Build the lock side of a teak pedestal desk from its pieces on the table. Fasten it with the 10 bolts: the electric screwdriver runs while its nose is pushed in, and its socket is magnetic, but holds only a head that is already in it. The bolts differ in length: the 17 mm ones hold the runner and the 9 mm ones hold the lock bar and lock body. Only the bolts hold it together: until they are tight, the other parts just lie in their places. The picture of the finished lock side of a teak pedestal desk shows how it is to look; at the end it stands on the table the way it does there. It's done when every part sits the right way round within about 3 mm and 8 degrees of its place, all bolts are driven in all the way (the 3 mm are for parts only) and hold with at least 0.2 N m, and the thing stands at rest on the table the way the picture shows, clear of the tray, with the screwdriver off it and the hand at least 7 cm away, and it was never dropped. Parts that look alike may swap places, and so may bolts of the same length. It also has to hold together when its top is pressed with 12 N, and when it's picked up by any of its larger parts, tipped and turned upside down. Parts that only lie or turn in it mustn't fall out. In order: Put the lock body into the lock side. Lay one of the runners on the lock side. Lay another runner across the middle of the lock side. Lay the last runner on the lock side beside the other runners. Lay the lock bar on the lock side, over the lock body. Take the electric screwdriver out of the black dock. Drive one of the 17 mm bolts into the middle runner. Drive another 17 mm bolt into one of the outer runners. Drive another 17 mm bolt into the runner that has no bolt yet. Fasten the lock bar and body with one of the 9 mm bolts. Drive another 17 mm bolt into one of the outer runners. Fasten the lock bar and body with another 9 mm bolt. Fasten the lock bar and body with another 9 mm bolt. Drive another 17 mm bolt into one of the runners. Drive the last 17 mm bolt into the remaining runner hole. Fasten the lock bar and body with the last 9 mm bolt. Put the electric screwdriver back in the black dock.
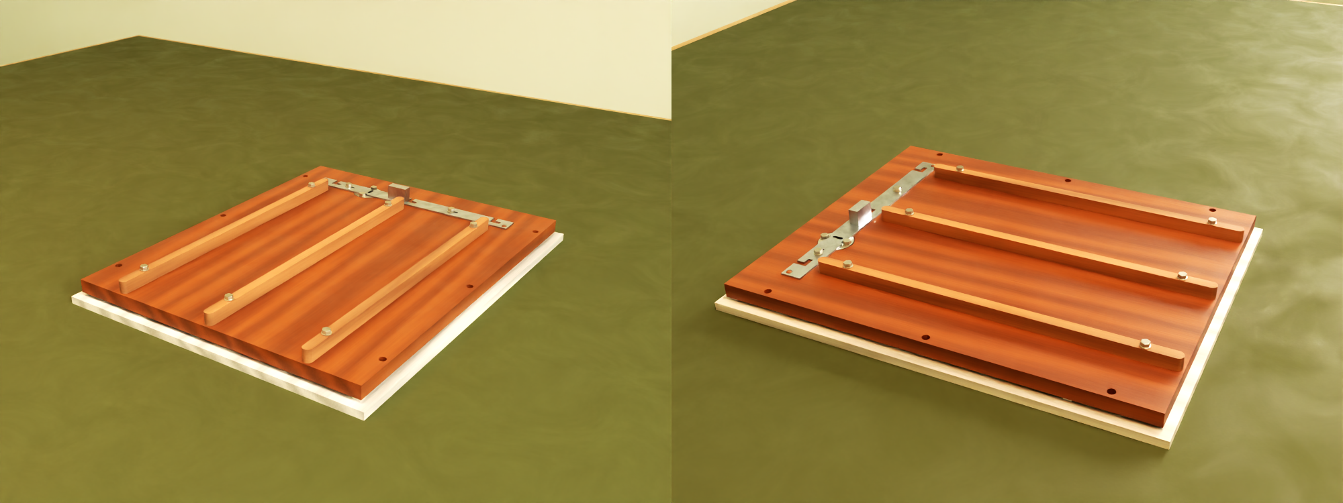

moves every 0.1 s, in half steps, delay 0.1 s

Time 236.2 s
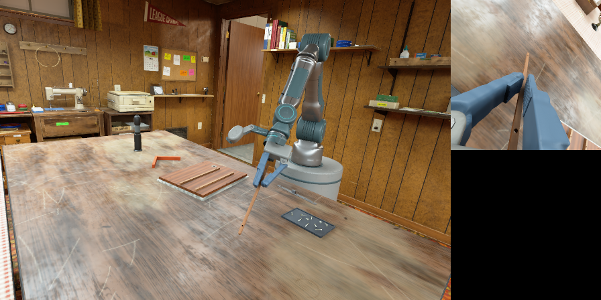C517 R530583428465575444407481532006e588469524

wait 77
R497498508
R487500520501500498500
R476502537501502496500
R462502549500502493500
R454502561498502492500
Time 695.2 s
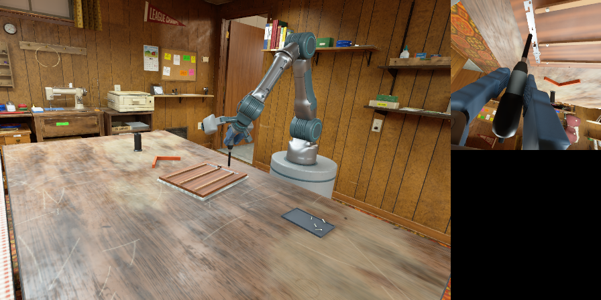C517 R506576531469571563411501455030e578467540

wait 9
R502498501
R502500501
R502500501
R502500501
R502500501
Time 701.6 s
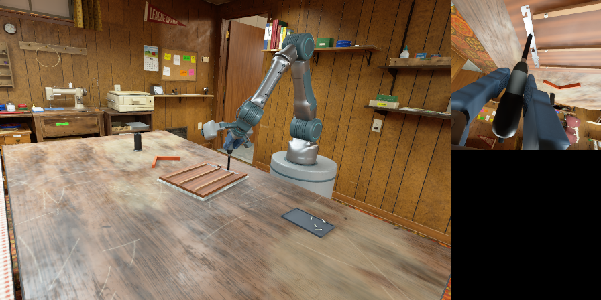C517 R506582531469571563411501455030e575468537

hold
hold
hold
R502504504
hold
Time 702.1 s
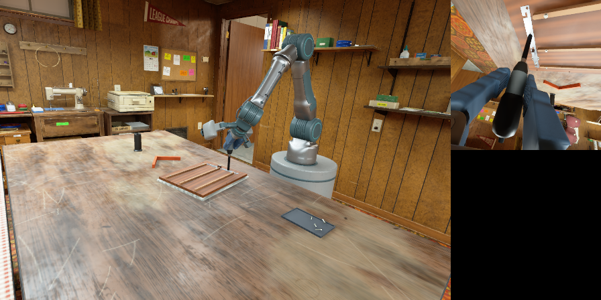C517 R506582532469572563411501455030e575468537

hold
hold
R502504504
hold
hold
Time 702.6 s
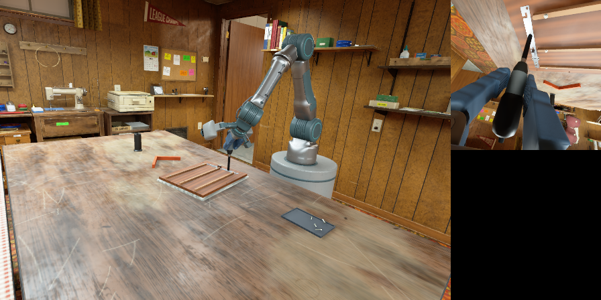C517 R506582532469572563411501455030e575468537

R502504504
hold
hold
hold
R502504504
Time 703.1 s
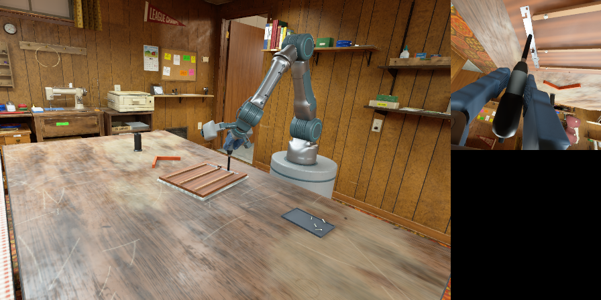C517 R506582532469572563411501455030e575469537

hold
hold
R502504504
hold
hold
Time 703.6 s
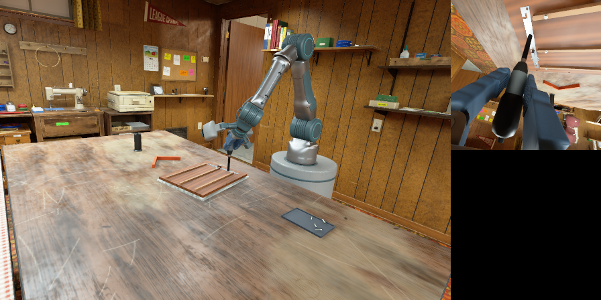C517 R506583531469571563411501455030e574469537

R502504504
hold
hold
hold
hold
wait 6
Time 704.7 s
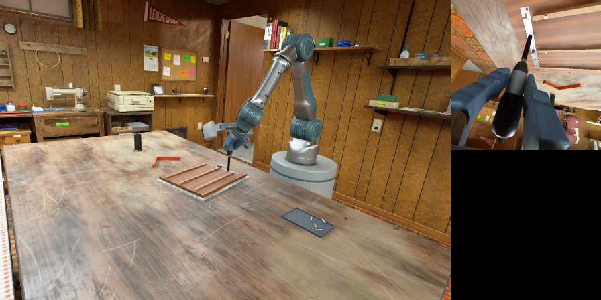C517 R506583531469571563411501455030e574469537

hold
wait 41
R502502504
R502488504
R504468505
R508448506496502502500
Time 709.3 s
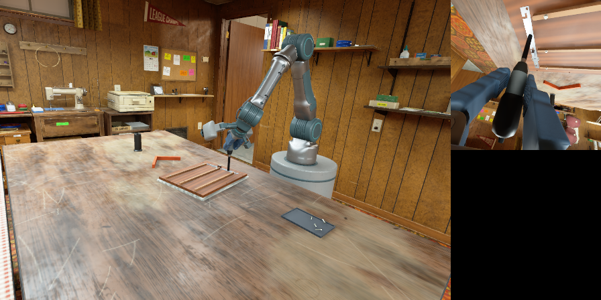C517 R506581532469572563411501455030e576468538

R517432499490504508500
R536440478486502507500
R552460451484498506500
R562478433483496503500
R562490429483498501500
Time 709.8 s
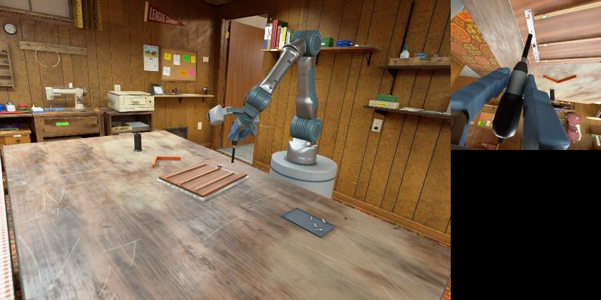C517 R514569526465576555411492456030e588462546

R563496431482500498500
R560502432481502497500
R559506434480504494500
R558508431480506494500
R561510427481506492500
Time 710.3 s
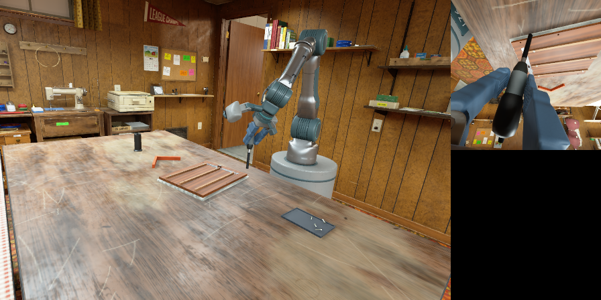C517 R529569508467584543410486459030e593461546

R563510424481508492500
R563506427481510492500
R563502431482510491500
R562502433482510491500
R560504432483512489500
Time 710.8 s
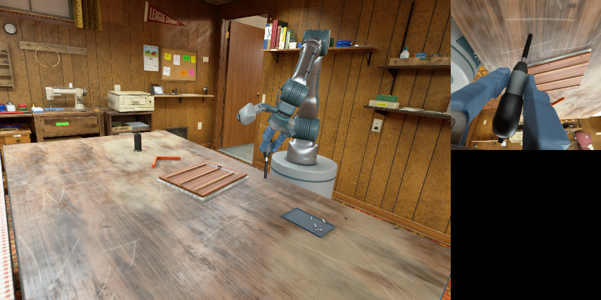C517 R545571489475592531406486468030e595462542

R558508428483512489500
R556508424484510487500
R557508418486510488500
R560506417486510488500
R561506423489508488500
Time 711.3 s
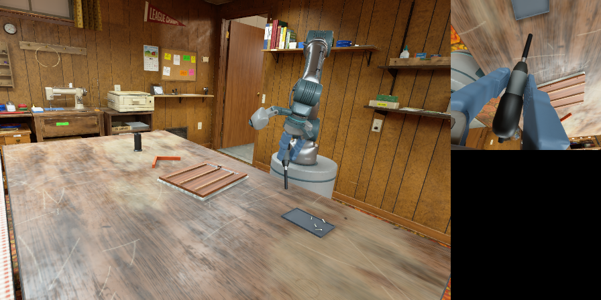C517 R561574468487597520403491480030e596465534

R558508431491506489500
R551518435492506490500
R543530442495506489500
R531538453498506492500
R521542468502506494500
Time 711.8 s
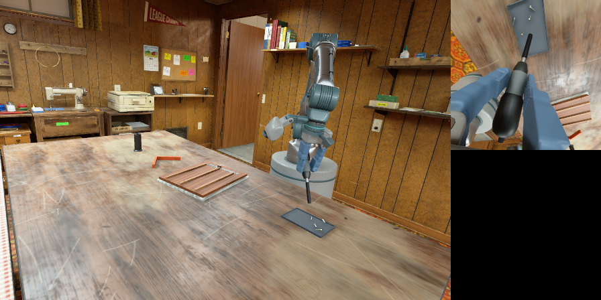C517 R573580452496599516401498485030e596470522

R510540485503504495500
R504534498502502497500
R501524503
R502516504
R501508503
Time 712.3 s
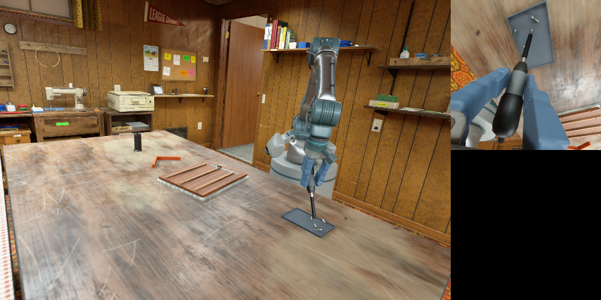C517 R574588450498598518401501487030e594473516

hold
hold
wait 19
R501494498
R502494497
R502496494
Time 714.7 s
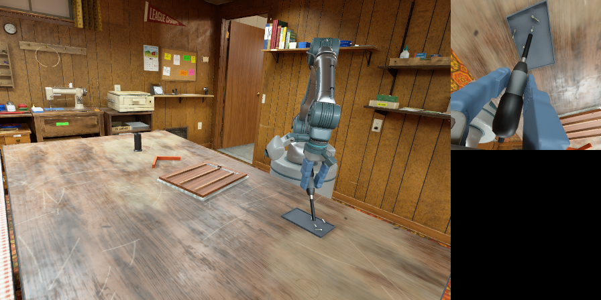C517 R574589449498598518401501487030e594474515

R502498494
R502500494
hold
R503500499
R503500499
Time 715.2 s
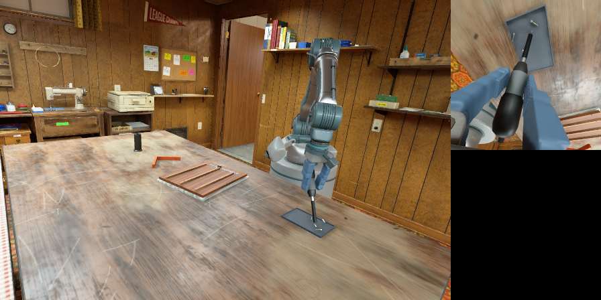C517 R574590448498598518401501487030e594475514

hold
R500498500
R499498502
R499500502
hold
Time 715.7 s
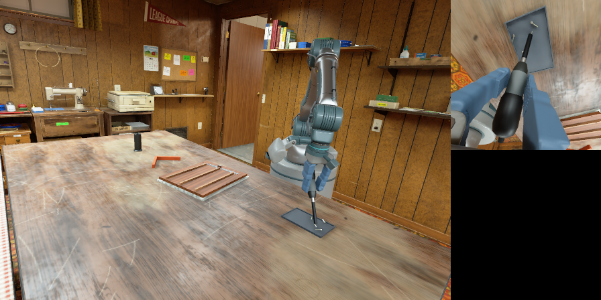C517 R575591447498598518401501487030e594475513

R500498500
hold
R501498503
R501498503
R501496503
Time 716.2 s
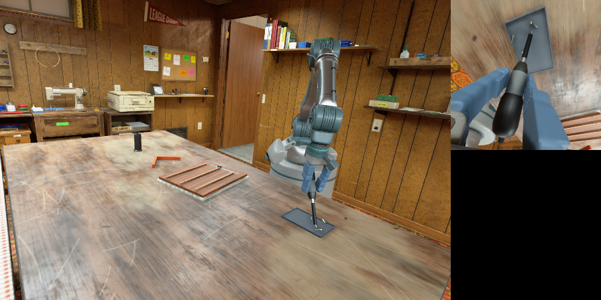C517 R575592447498598518401501487030e594475513

hold
hold
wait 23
R498498503500498500500
R496498502500494500500
R493498500500488500500
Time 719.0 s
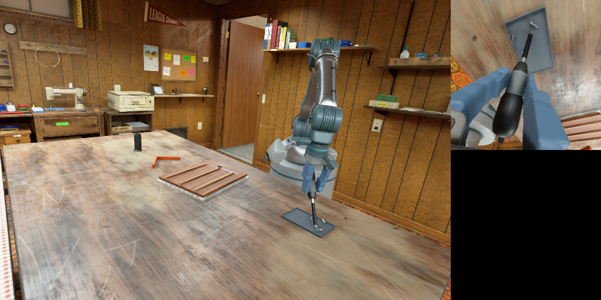C517 R574592447498598517401501485030e594475513

R489498498500482500500
R487498498500476500500
R483496496502472501500
R484496494502470501500
R484498492502470501500
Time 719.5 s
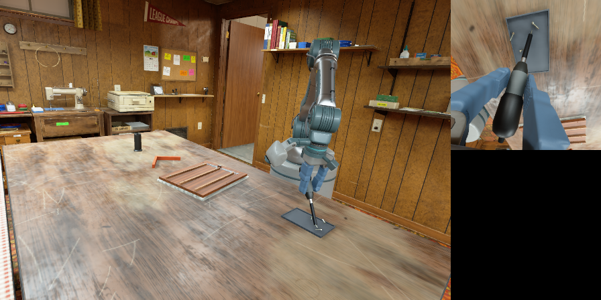C517 R571592446495598517406501467030e593476512

R484498492500470500500
R484498492500470500500
R486496493500470500500
R487496491502470501500
R486496488502470501500
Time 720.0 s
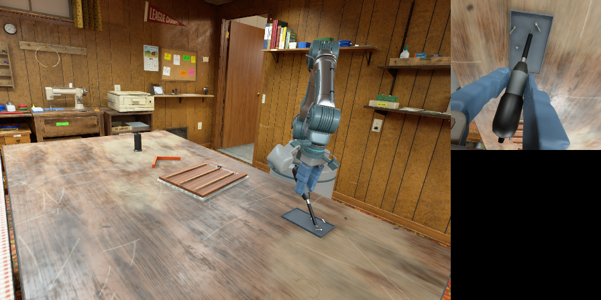C517 R567592442491598515420501441030e593477511

R487498487500470500500
R491498492499478502500
R497498498499490502500
hold
hold
